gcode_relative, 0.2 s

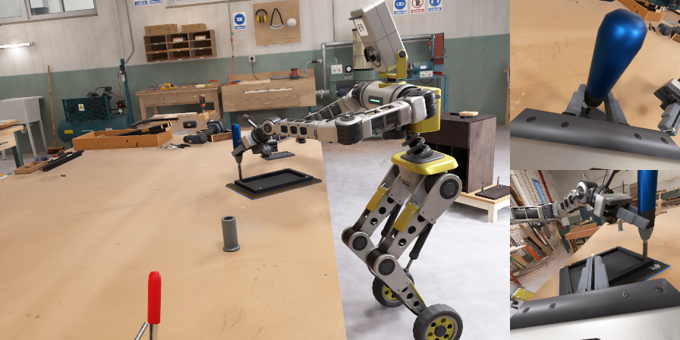R 516 -166 103, 9 100 0, 100 -9 0, 2. L 656 -81 137, 53 -66 -52, -78 -63 0, 34. Base. Camera 937 1622 521, -19 -95 -26, -97 22 -8

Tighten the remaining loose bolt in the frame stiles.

T1 G91 G1 X0.0 Y0.0 Z0.0 A0.0 B0.0 C0.0 S4.6
T2 G91 G1 X0.2 Y0.2 Z4.4 A0.0 B0.0 C0.0 S24.5
